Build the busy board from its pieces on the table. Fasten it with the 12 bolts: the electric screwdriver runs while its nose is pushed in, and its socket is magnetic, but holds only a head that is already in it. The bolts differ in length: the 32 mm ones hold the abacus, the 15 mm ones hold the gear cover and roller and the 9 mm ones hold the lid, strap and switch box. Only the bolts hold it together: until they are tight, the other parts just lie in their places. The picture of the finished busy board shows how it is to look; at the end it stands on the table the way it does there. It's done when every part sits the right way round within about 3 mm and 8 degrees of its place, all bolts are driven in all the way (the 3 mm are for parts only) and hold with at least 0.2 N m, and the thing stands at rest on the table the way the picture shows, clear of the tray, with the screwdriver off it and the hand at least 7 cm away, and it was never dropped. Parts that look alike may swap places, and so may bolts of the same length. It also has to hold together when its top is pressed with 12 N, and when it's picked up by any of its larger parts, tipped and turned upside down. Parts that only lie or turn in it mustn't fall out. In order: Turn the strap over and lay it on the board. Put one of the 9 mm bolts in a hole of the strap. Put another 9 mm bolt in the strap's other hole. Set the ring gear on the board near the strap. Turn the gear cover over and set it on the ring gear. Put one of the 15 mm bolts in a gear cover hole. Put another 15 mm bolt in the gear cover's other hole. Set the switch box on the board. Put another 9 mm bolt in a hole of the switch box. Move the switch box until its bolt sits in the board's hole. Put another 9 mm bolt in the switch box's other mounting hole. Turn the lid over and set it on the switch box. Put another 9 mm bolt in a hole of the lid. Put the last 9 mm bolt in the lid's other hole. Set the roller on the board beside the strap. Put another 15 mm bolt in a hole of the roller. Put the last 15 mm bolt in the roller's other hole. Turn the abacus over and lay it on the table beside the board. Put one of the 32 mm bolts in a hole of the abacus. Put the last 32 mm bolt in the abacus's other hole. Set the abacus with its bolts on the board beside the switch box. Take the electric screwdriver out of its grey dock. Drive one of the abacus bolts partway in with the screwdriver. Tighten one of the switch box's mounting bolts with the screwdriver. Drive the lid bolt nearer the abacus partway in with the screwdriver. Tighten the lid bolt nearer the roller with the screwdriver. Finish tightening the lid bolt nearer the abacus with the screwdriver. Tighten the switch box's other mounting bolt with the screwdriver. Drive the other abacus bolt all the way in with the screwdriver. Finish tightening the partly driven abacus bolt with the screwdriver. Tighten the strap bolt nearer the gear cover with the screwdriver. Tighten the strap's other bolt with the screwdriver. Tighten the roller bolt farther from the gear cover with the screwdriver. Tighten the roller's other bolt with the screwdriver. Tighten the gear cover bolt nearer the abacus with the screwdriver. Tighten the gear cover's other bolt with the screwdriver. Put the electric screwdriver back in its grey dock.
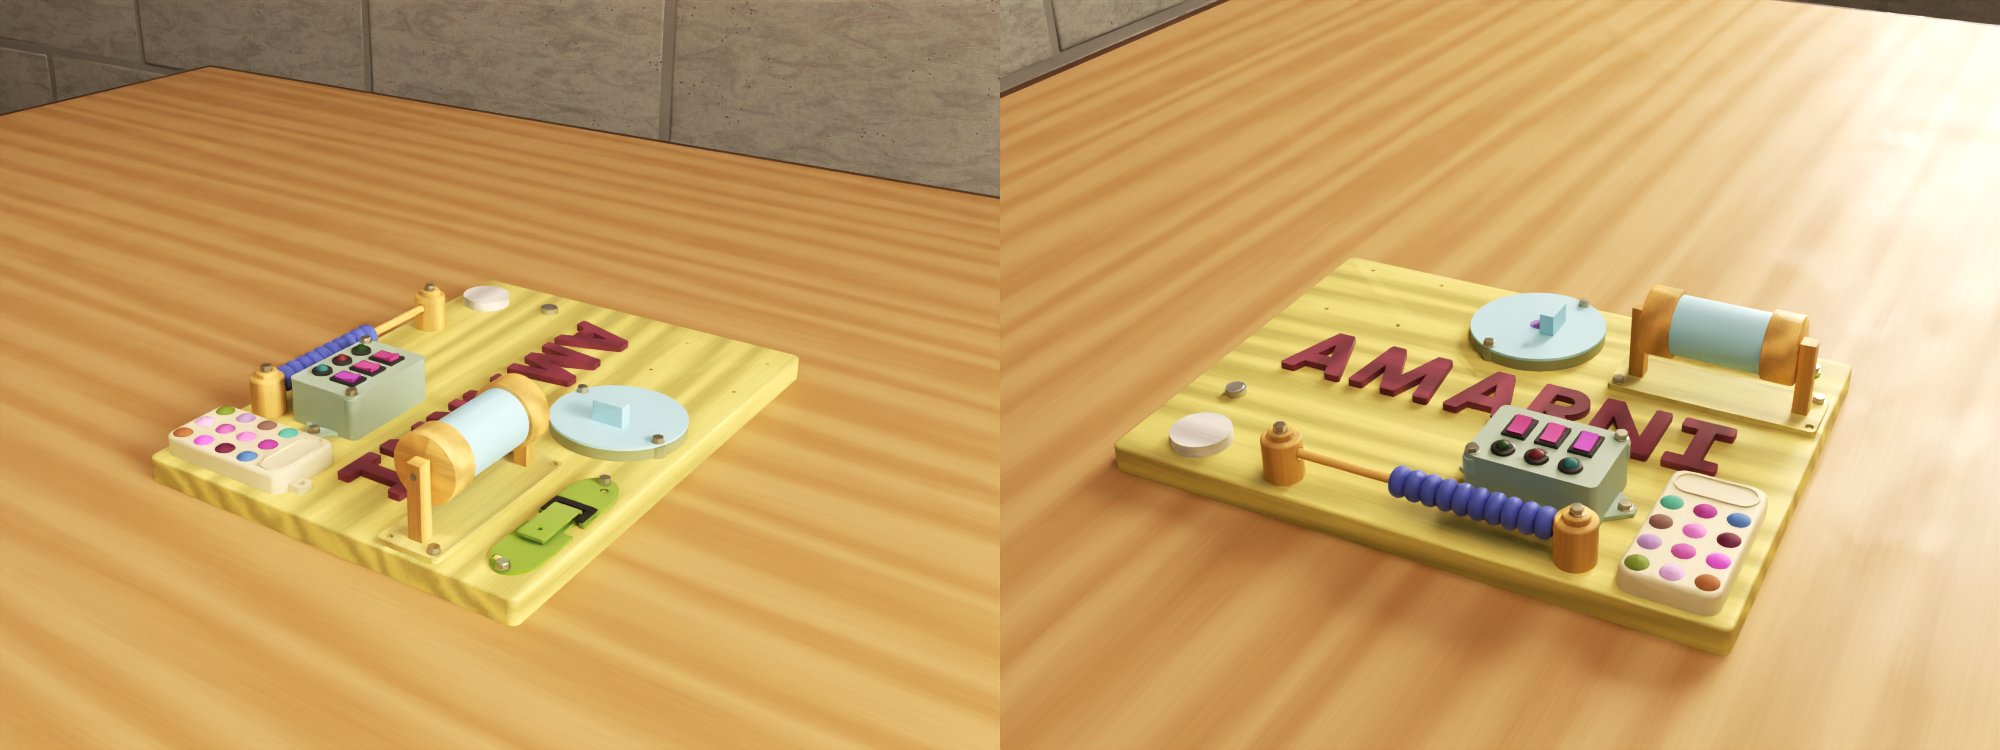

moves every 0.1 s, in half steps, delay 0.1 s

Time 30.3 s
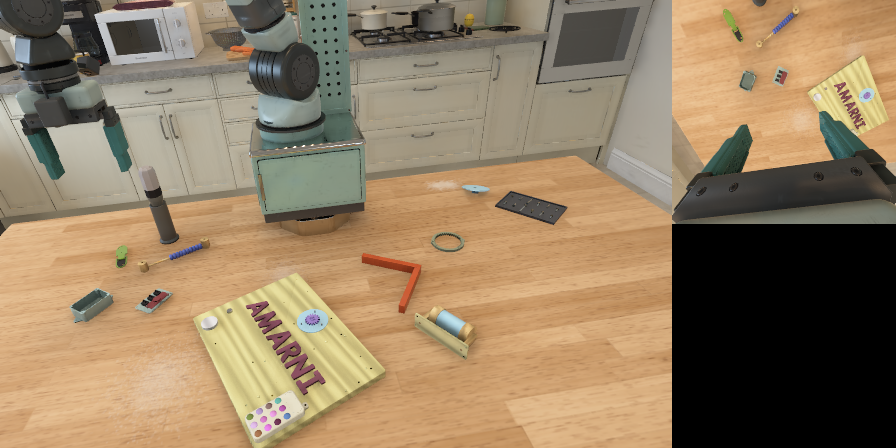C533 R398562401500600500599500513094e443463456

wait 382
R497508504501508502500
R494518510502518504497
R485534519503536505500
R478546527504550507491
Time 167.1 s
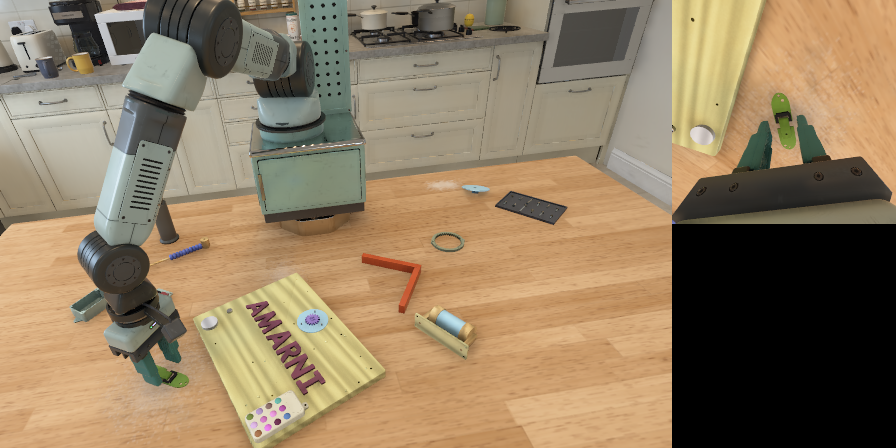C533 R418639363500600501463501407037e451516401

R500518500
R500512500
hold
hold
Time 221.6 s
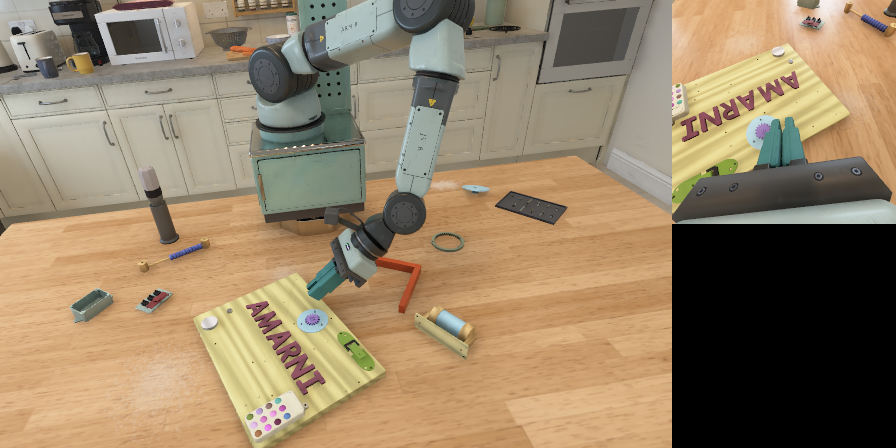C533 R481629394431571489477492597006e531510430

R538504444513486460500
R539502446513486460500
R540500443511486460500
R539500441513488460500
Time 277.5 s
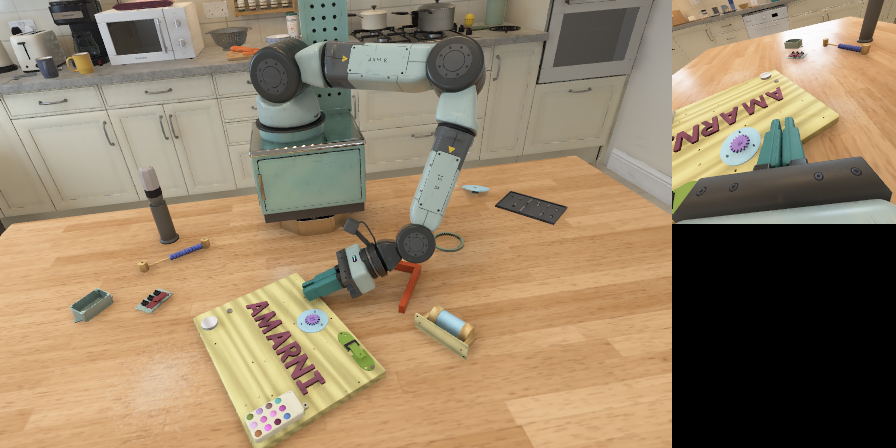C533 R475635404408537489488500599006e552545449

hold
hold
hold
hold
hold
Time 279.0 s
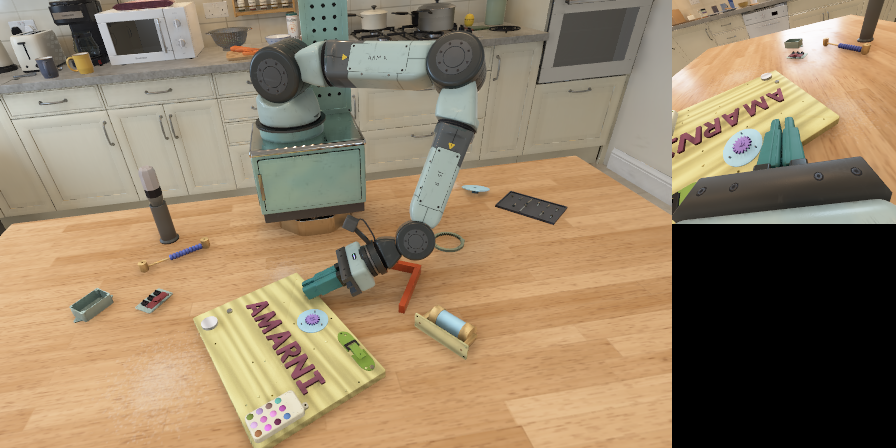C533 R475632403409540489489503599006e552541450

R513480477469514467500
R516486471462520457500
R520490469460526453500
R518492466461530451500
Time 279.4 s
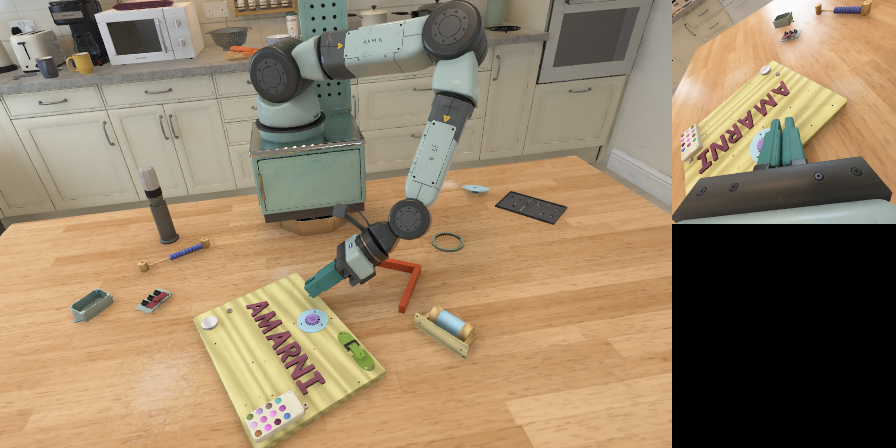C533 R478629398422561488507529596006e549527447

R519494467463534451500
R521500467468536451500
R523504466470538450500
R522504468471542450500
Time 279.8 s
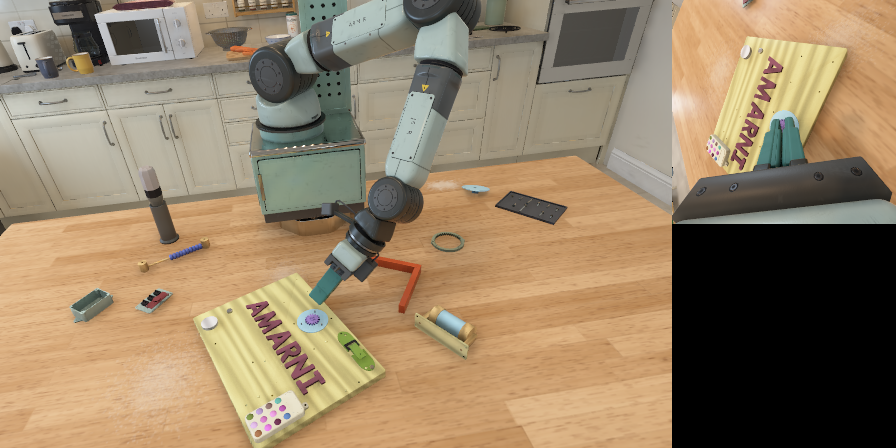C533 R483629391443581487542542580006e538513437

R522504468476544449500
R523504470481546451500
R524504469486546451500
R524504469490548451500
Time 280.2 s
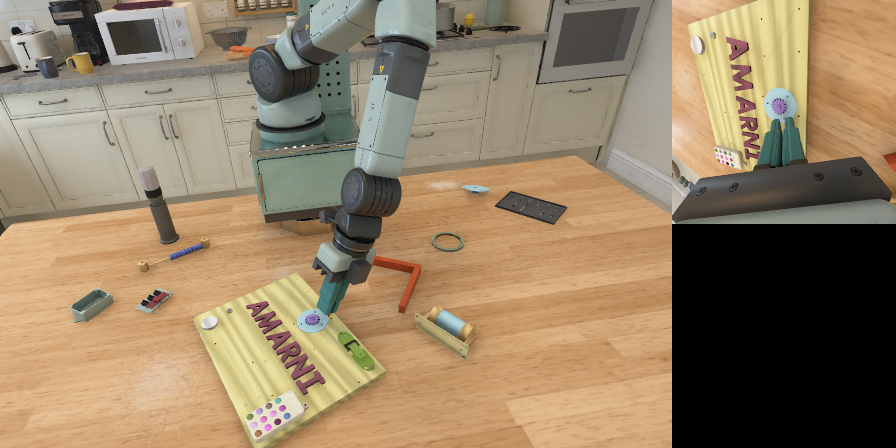C533 R487630385470595488578531554006e518500425

R522502468494546454500
R520502474497542459500
R517502480499534467500
R513502486500524475500
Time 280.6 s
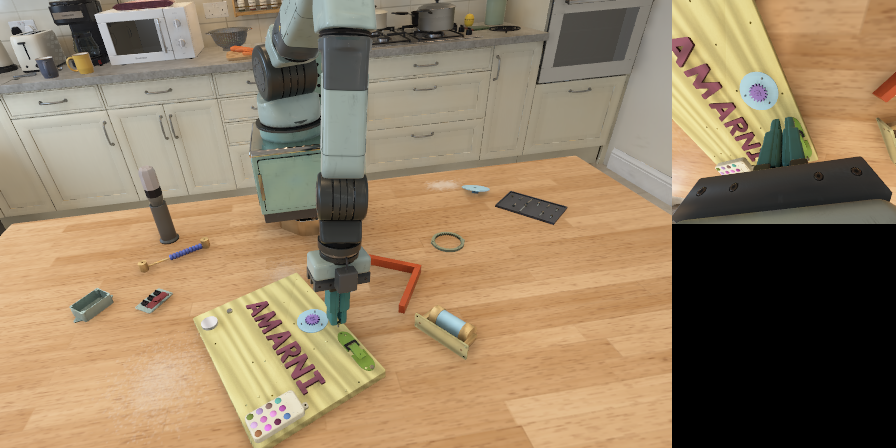C533 R491630379495599490596507527006e495496415

R509500491501514484500
hold
hold
hold
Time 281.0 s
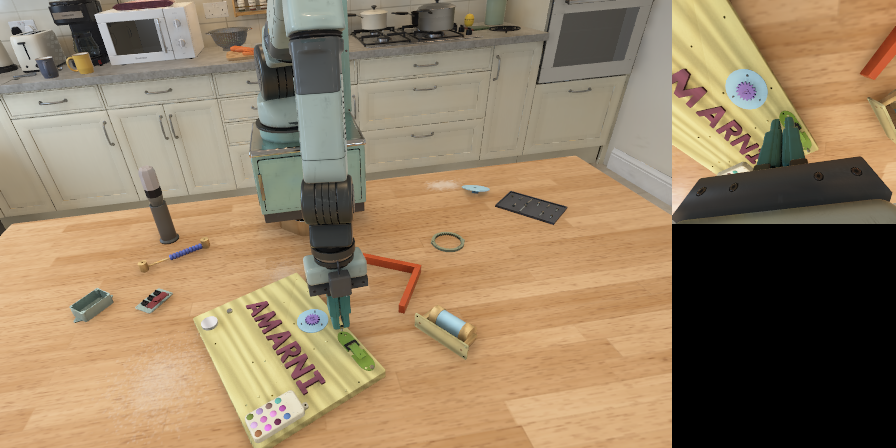C533 R492630378502600490598501521006e489495413

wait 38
R499504503
R500508504
R499510507
R497508508
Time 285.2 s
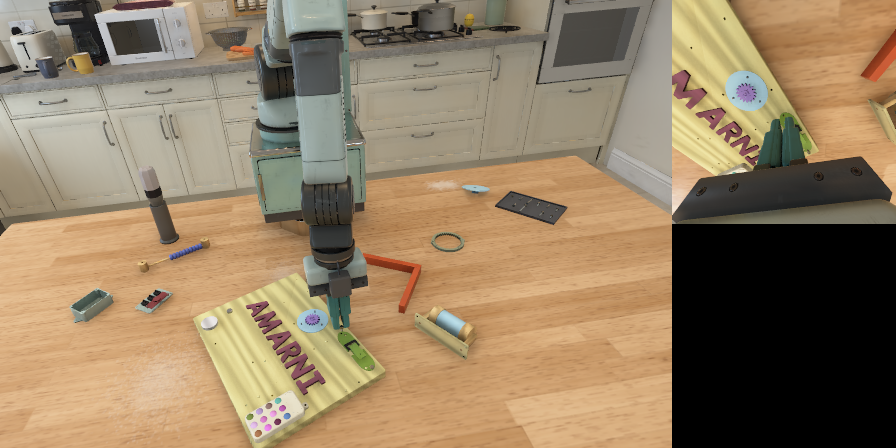C533 R492631379501600490598501521006e489496412

R497508508
R499508507
R499508507
R499506507
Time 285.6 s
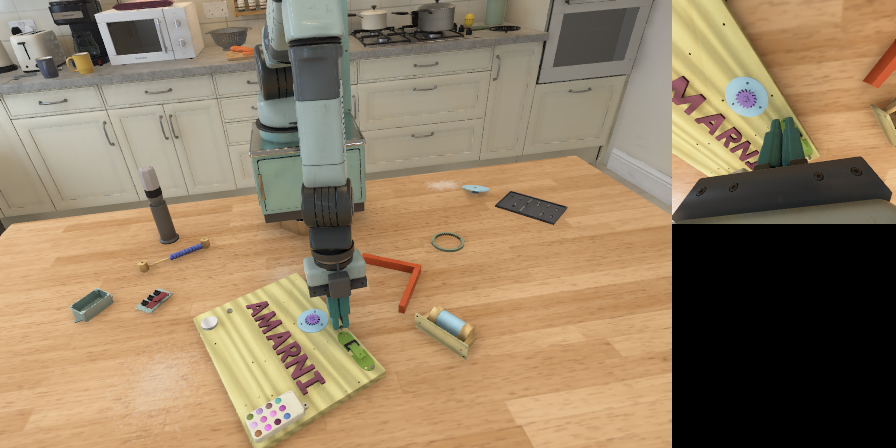C533 R492633380501600490598501521006e488497411

R498506505
R498508505
R500510504
R499510503
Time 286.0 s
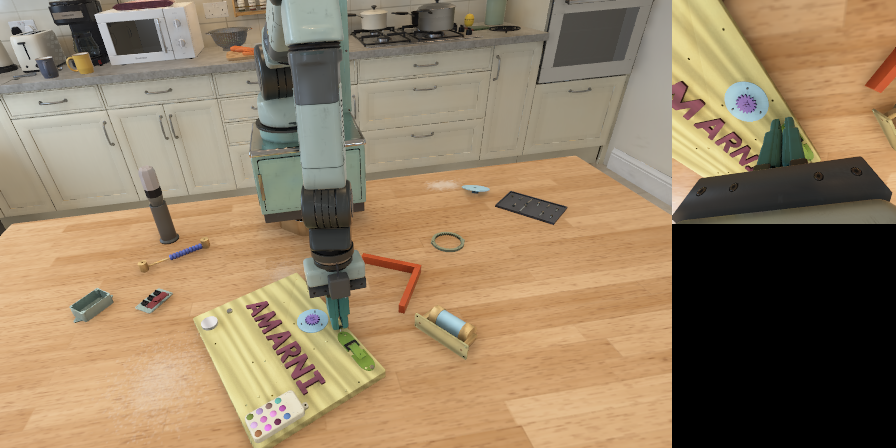C533 R492634382501600491598501521006e488498411

R500508500
R500506500
R500506500
R500506500
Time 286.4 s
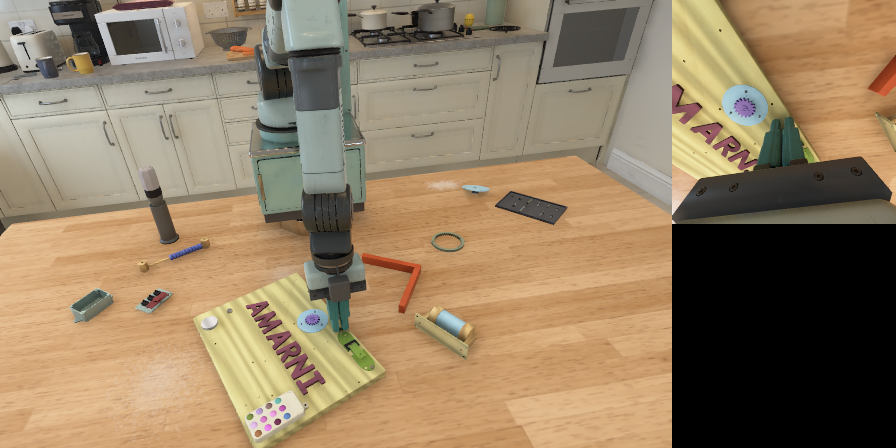C533 R492636382501600491598501521006e488499410

R500506500
R500504500
R500502500
hold
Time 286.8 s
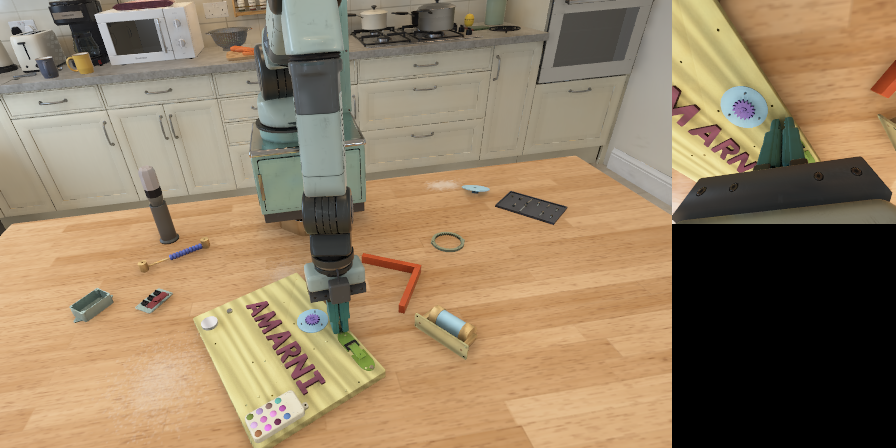C533 R492637382501600491598501521006e488500409

hold
hold
hold
hold
R500500500500500500515
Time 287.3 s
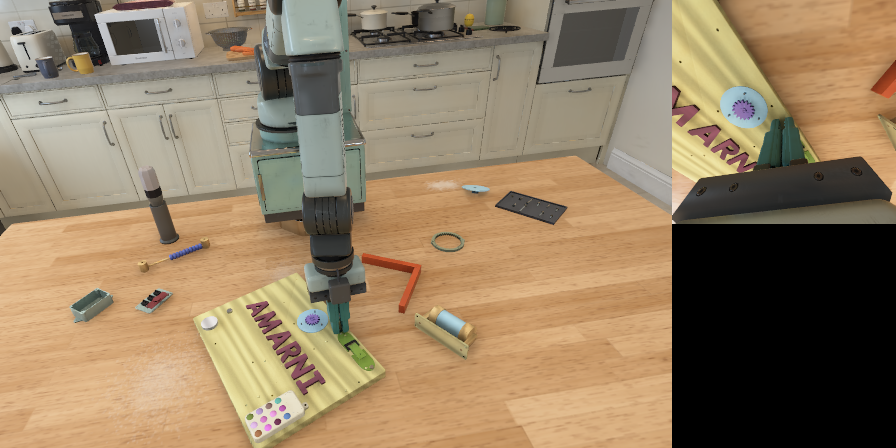C533 R492637382501600491598501521006e488500409

R500500500500500500506
hold
hold
hold
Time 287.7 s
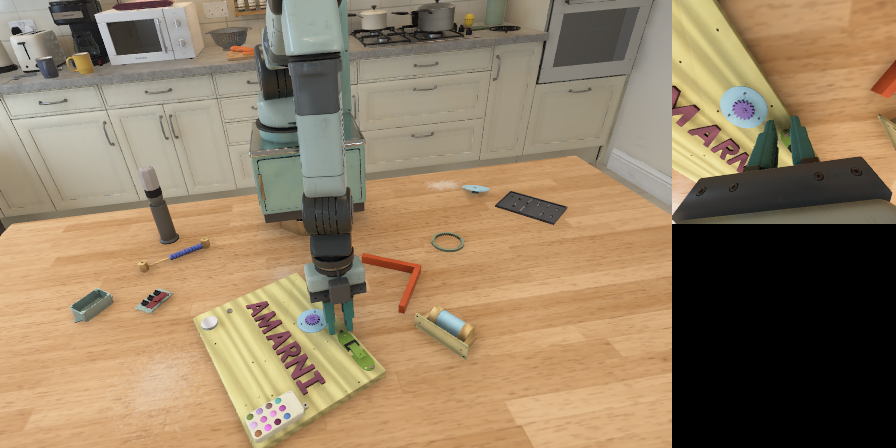C533 R492637382501600491598501521012e488500409

hold
hold
hold
hold
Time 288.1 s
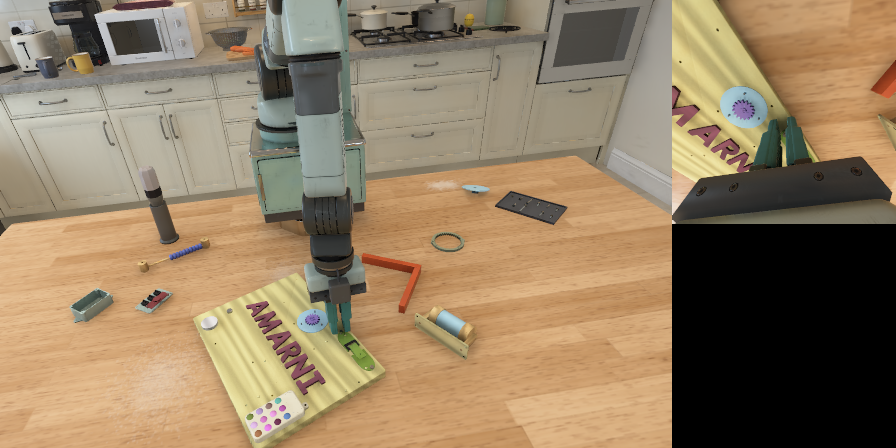C533 R492637382501600491598501521012e488500409

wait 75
R500498500
R501486502
R506474508500498500500
R522470525501490502500
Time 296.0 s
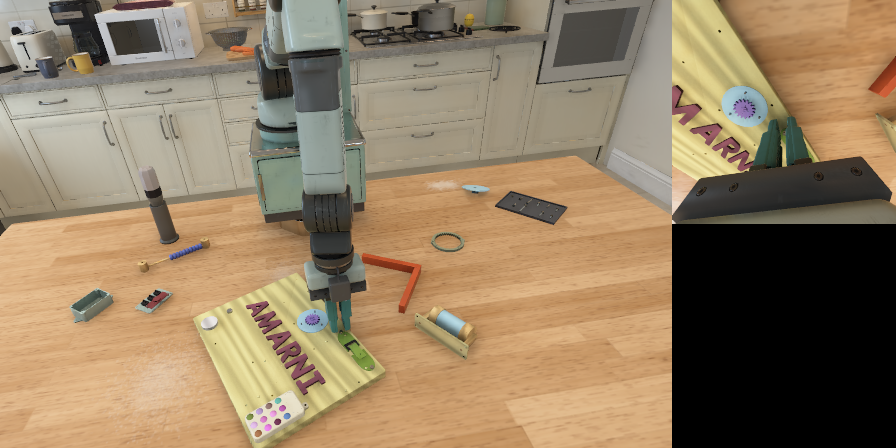C533 R492634382502600490598501522012e488497411

R540474542501480502506
R559484557503474501500
R573494566503468501517
R576500571503466501500
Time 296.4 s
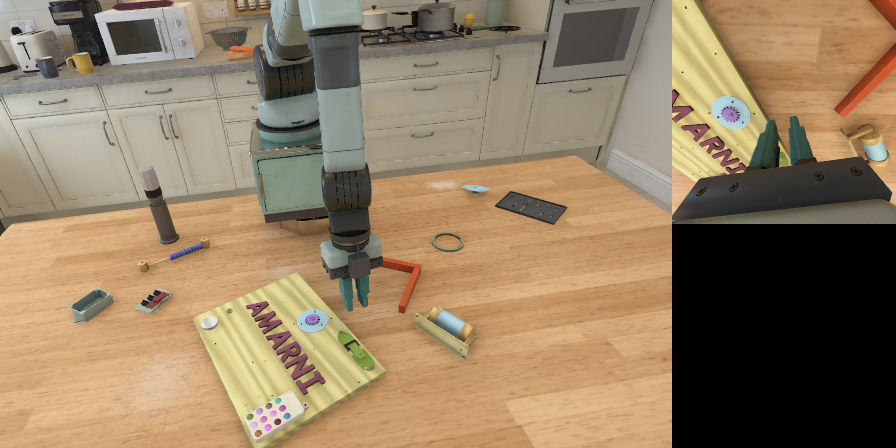C533 R503631393502600492593501538029e496493417

R576500576503464501524
R574500577504464503500
R572502577504462503534
R572502577503462501500
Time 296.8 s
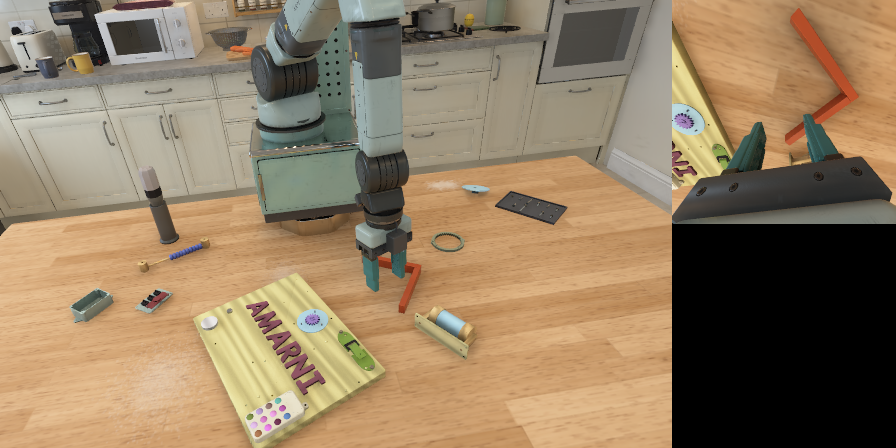C533 R519631409502600495579501561067e510492425

R569502577503462501525
R572504577504460503500
R568504575504460503503
R569504577503460501500
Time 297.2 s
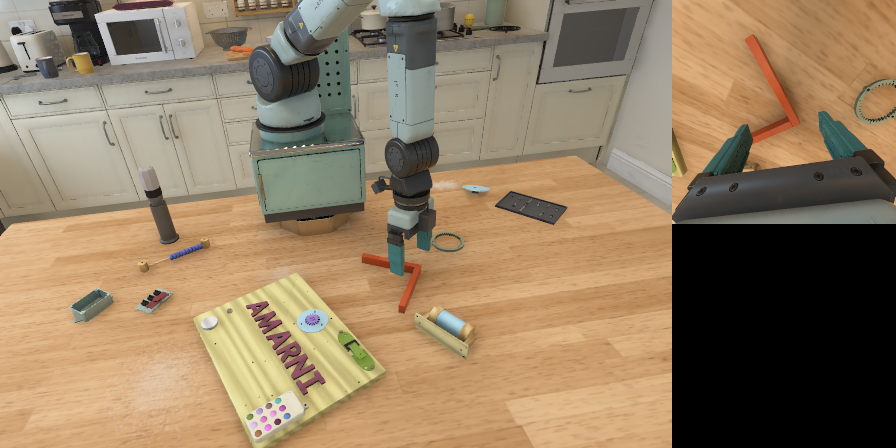C533 R533631424502600497559501581094e523492436

R570502578501460502500
R569504577502462504500
R567508571502464504500
R559512562503468501500
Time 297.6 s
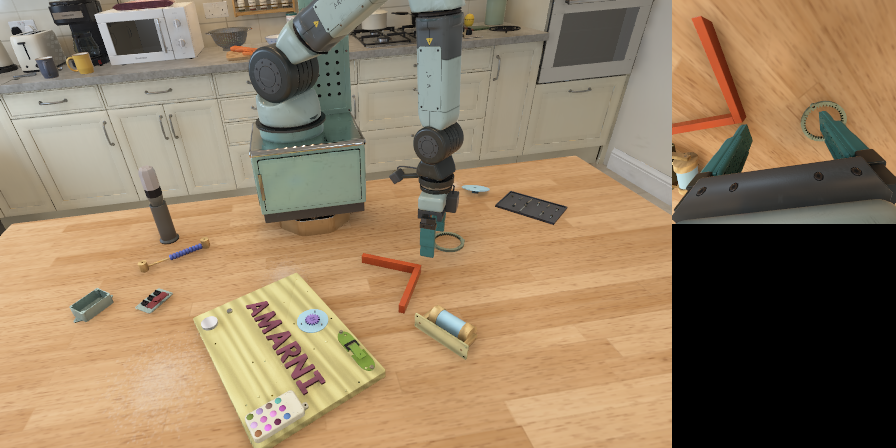C533 R547632440501600499535501594094e534494450

R549512551503472501500
R535508536501482502500
R520504521500490500500
R511502508500494500500
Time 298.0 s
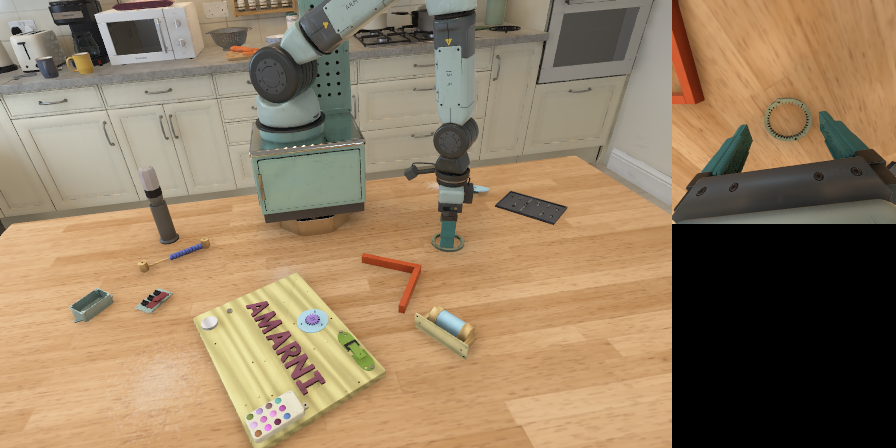C533 R555634448500600500521500598094e539496457

R504500503
hold
hold
hold
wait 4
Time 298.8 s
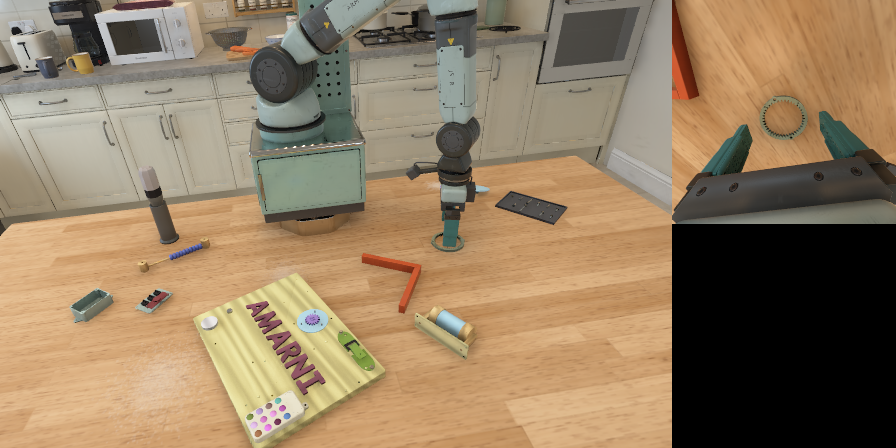C533 R556634449500600500520500598094e539496457

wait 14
R500504500500500500494
R502512499
R502522499500500500492
R500528500
R501526502
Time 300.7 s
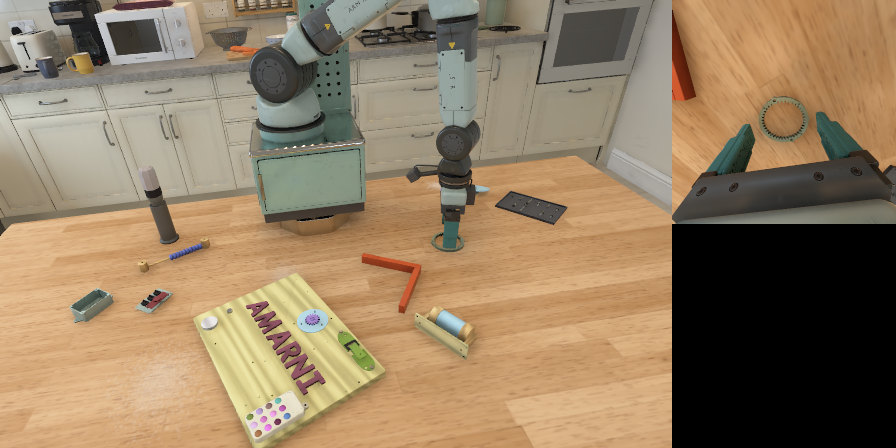C533 R556637448500600500520500598086e541499456

R501520502
R503512501
hold
R500502500
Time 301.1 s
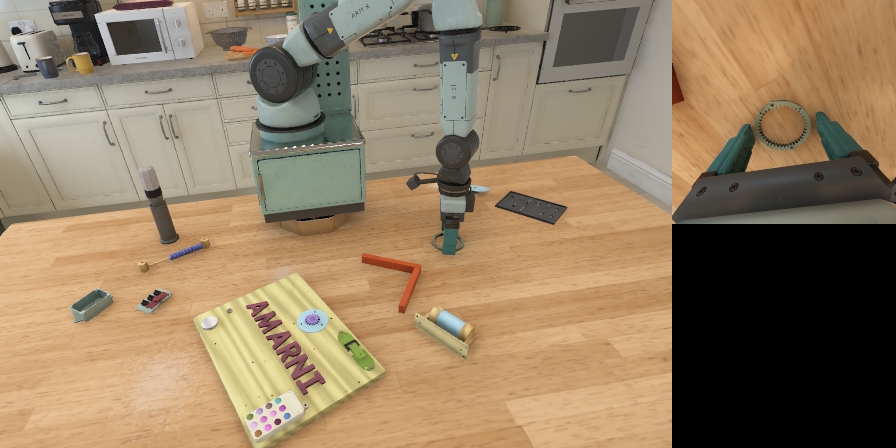C533 R556641449500600500520500598086e543502456

R500500500499500498477
hold
hold
hold
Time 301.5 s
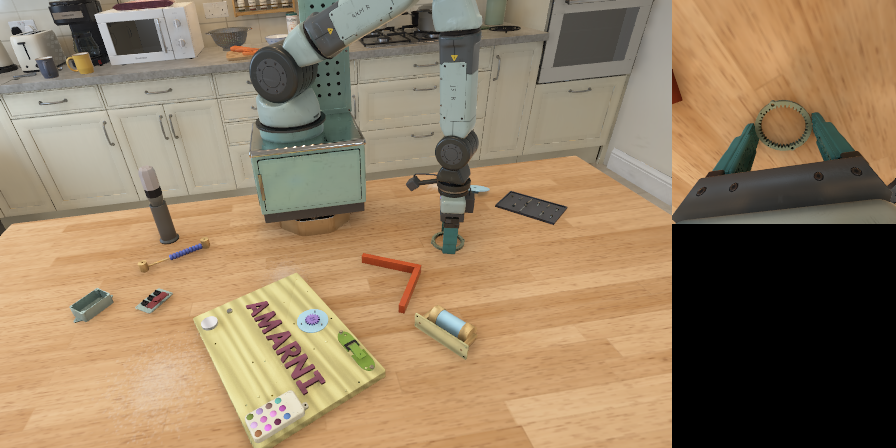C533 R556641449500600499520501598074e543502456

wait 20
R499490498
R498476496
R493460481
R485454463
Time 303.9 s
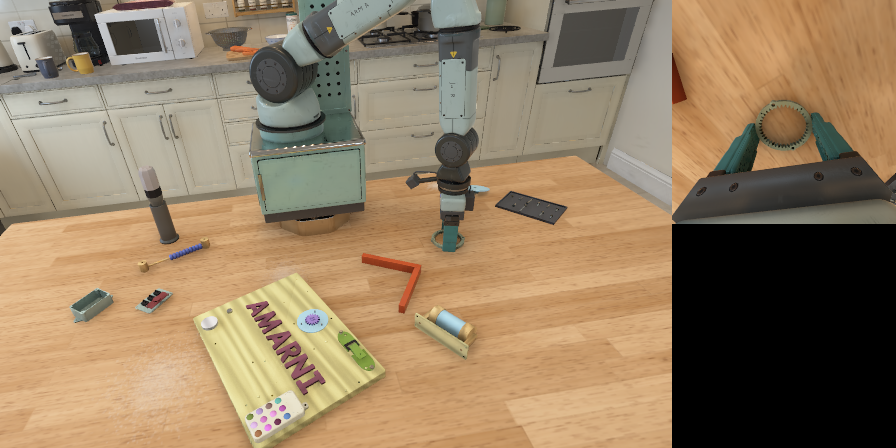C533 R556638448500600499520501598074e540498456

R474454441501498502500
R463460429501496502500
R451470419500496500500
R445482416500496500500
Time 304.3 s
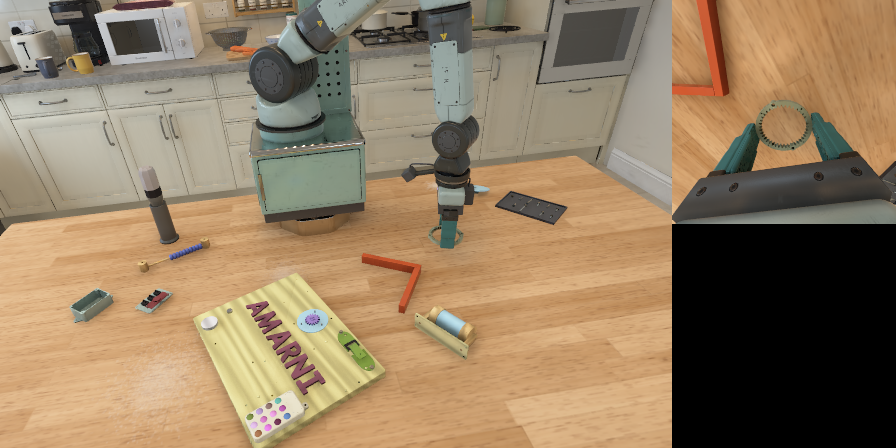C533 R549629436500600500518500598074e530491447

R440494419500496500500
R435498419
R429500420500496500500
R426502423500496500500
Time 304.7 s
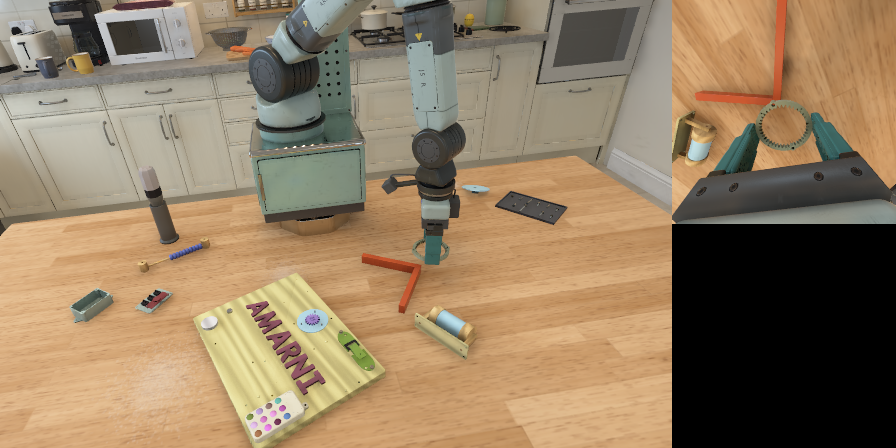C533 R537627419500600500516500599074e518490433

R421502431500496500500
R417498435498496501500
R412496440498496501500
R409494442500496500500e429496463
